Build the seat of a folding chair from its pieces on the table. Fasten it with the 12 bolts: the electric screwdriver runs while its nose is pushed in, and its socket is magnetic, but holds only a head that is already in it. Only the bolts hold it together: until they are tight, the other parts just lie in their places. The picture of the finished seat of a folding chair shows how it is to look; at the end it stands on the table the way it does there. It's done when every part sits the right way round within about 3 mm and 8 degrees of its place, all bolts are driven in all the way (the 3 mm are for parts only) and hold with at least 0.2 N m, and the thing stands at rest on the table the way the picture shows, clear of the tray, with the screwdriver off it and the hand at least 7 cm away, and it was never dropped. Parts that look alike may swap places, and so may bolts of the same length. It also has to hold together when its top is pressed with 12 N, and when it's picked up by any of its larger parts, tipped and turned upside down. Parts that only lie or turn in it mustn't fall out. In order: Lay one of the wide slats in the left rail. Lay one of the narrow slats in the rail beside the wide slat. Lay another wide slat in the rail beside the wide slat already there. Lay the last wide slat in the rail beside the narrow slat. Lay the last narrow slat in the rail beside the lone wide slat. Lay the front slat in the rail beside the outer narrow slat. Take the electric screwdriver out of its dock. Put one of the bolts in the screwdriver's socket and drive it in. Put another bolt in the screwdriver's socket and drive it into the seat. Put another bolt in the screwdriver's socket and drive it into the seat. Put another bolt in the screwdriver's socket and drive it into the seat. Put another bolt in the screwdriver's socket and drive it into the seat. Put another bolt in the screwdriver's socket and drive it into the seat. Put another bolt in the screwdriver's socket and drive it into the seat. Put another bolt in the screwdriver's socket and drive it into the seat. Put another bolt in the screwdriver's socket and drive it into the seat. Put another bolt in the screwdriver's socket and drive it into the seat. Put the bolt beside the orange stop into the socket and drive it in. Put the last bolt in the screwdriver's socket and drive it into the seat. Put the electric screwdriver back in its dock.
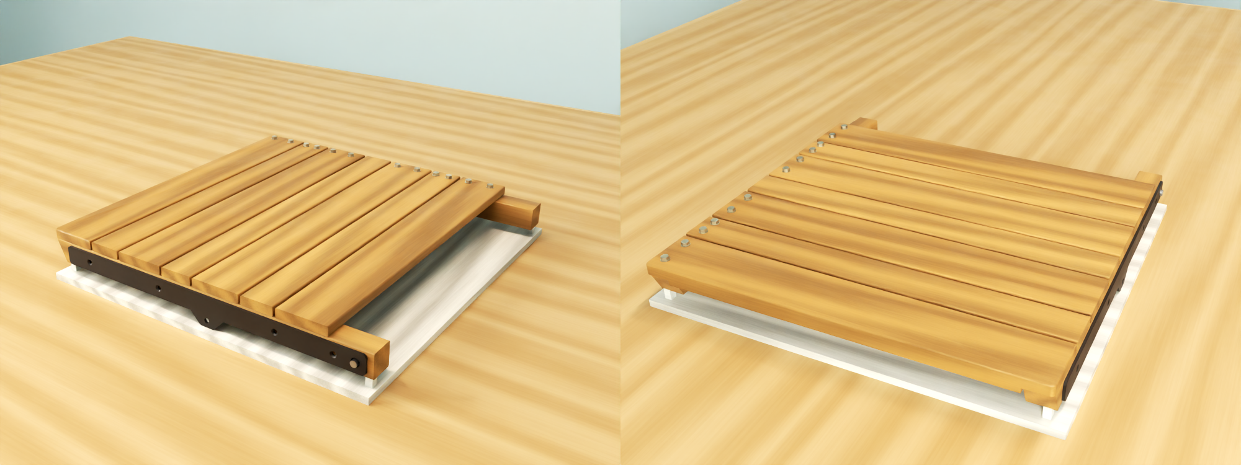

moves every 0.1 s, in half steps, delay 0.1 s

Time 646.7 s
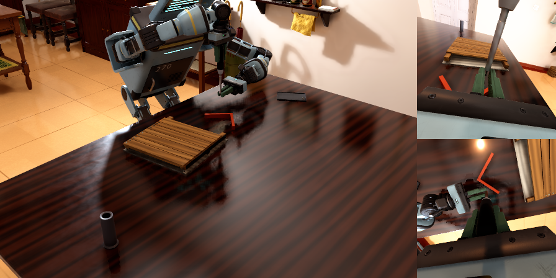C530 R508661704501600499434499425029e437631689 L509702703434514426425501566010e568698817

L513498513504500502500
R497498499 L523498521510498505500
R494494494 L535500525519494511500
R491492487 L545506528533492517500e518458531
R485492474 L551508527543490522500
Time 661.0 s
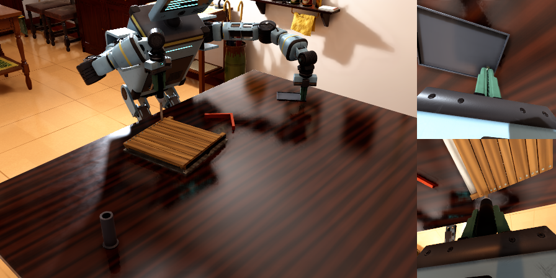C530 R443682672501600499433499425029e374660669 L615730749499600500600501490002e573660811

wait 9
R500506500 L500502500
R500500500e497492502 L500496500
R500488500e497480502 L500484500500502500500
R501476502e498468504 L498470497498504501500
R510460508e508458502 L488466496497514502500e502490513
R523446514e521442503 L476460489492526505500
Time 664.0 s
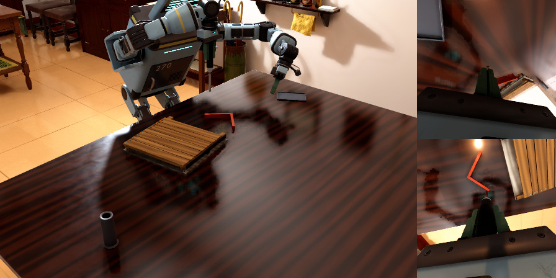C530 R499658699500600499434500425029e426628684 L571714732462582456492450414002e575665831

R547518522 L445492481456546488500
R528512513 L445492481455544486500e499516510
R513508506 L444492479453544483500
R504502502 L443492478451542479500
R501500502 L443492478448540479500
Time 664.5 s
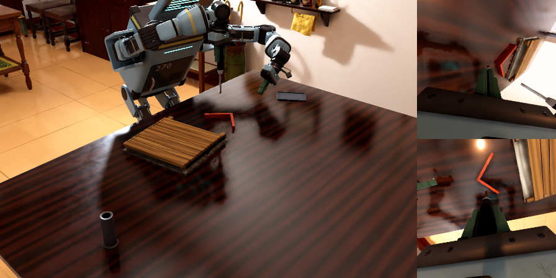C530 R508661703501600499433500425029e436630689 L556711726451567444452426454002e575670834

L444494479448538479500
L445496481451534479500
L444496479450532478500
L444492479445532474500
L441490479442530473500
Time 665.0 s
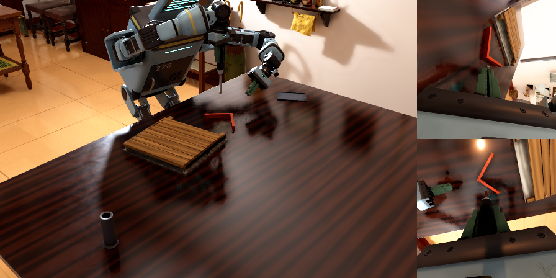C530 R508662704501600499434500425029e436630689 L539710720442546433428432516002e573681834

L442492480442526473500
L445494481444522472500
L449494483445520474500
L448494482445518474500e482548488
L447494477446514473500
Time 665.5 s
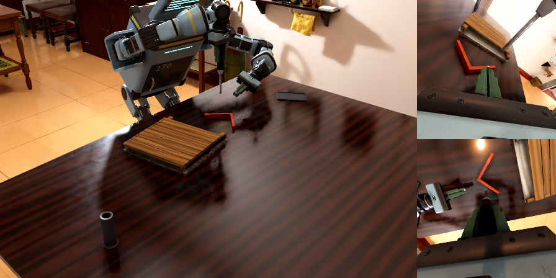C530 R508662704501600499434500425029e436630689 L526708715436527428423468555002e571691832

L448494472454510477500
L453498471466508484500
L461496473479504490500
L470496476
L479498483499500498500
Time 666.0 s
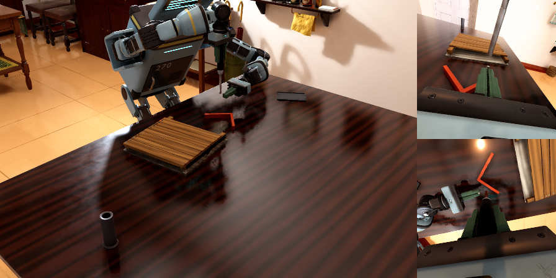C530 R508662704501600499433500425029e436630689 L513707708434514426425500566002e566702825

L488502489
L492502495500500500500
hold
hold
hold
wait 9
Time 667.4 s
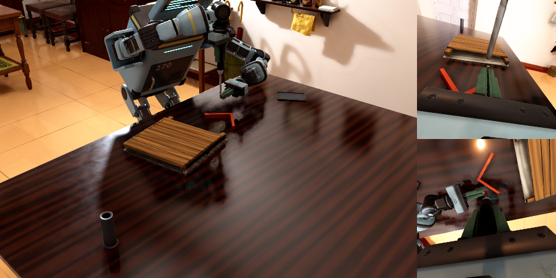C530 R508662704501600499434500425029e436630689 L511707706434514426425500566002e566702821

hold
L499500496
L498500494
L496500493
L497498495
L497498495
L497498495
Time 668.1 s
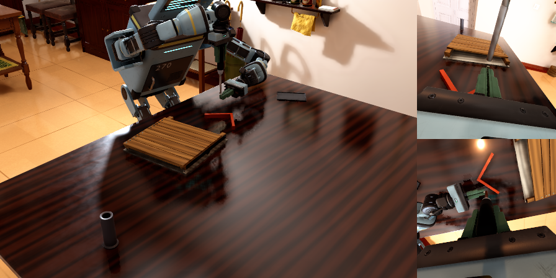C530 R508662704501600499434500425029e436630689 L510706704434514426425501566002e565702820

L496498493
L497496492
L497496492
L497494495
L498494497
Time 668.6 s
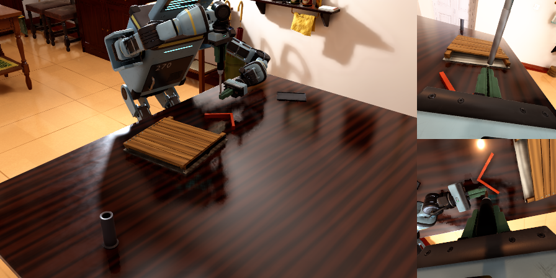C530 R508662704501600499434500425029e436630689 L509706702434514426425500566002e565702817

L499494498
L500496500
L498494501
L501494502
L501492502
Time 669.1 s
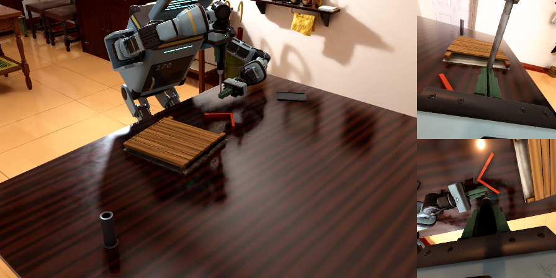C530 R508661704501600499434500425029e436630689 L509704702434514426425500566002e566701817

L501488502
L498482501
L498484501
hold
hold
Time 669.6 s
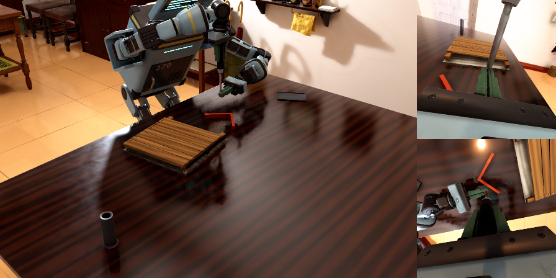C530 R508660704501600499434500425029e436629689 L509703702435515426425500566002e567699817

hold
L500498500
L499500498
L499500498
hold
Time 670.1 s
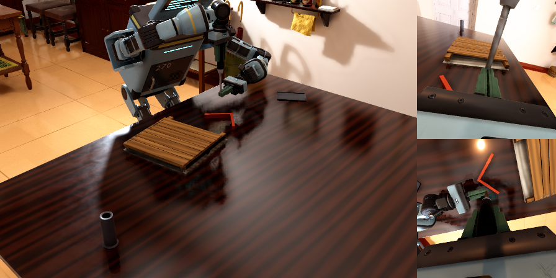C530 R508661704501600498433500425029e436629689 L509702702434514426425501566002e566699817

hold
hold
L498498501
hold
hold
L500498500
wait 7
L500498500498500501514
L500498500498500501507
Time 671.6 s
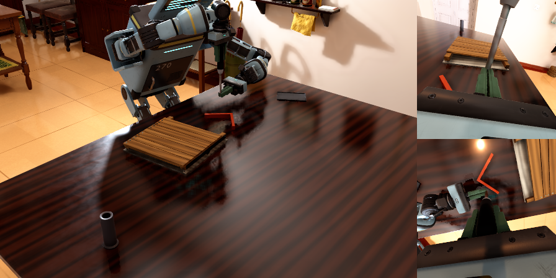C530 R508661704501600499433499425029e436629689 L509703702434514426425501566002e566700817

hold
hold
L500498500500500500500
R500500500 L502498503
L508496509
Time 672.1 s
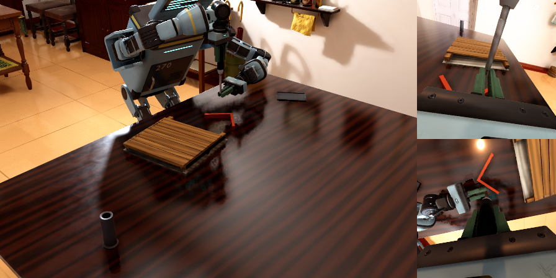C530 R508661704501600499433499425029e436630689 L509703702434514426425501566008e566700817

R498498501 L523494521506500498500
R498496501 L538492533512498497500
R488494496 L557490544522498493500
R481492493 L570490552533496488500
R463494483 L579486556538494485500e526414547
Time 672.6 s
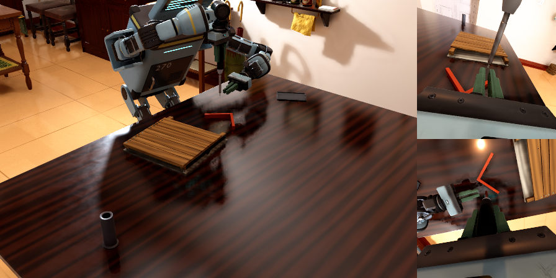C530 R507661703501600499434500425029e435629688 L519700711436526428424495565008e571688827

R444496477 L582484556541494485500
R431500471e434500464 L585482557544492483500
R425502465 L589480559545490481500
R418504462 L590480561545490481500
R416506462 L590482561545488481500
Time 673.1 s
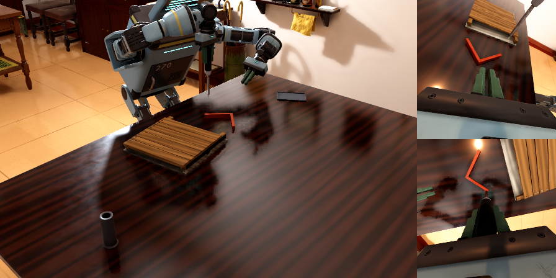C530 R493661697501600499433500425029e421630681 L540696725447558438418485556008e574673835

R417508464 L591480560544486479500
R421510466 L593478562544486479500
R419510467 L594478563542486477500e499458496
R415510465 L594478563541484476500
R412510464 L592478564539484475500
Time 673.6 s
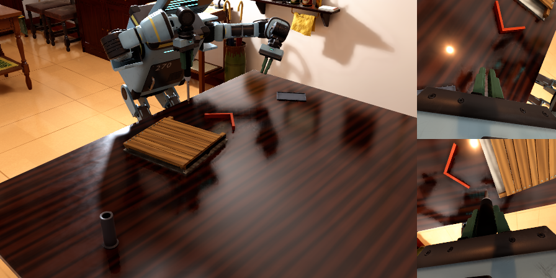C530 R470663687501600499434500425029e399635673 L564690742467586461409482538008e574662837

R416512466 L586480563537484476500
R428516470 L583478561535484477500
R439524475 L578476557532484477500
R456528483 L565478548525488479500
R475528490e469514504 L550482537520490482500
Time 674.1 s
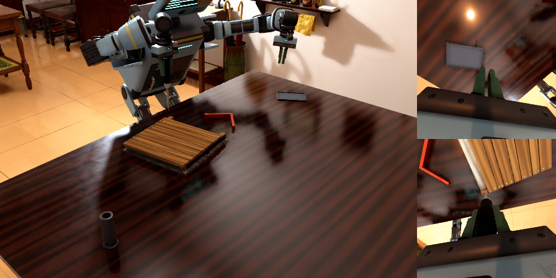C530 R448669678501600499433500425029e375643672 L589683761493599491402494517008e574654835

R491522497 L534490523514494489500e497484492
R497514499e494504502 L519496511510498493500
L509496503
hold
hold
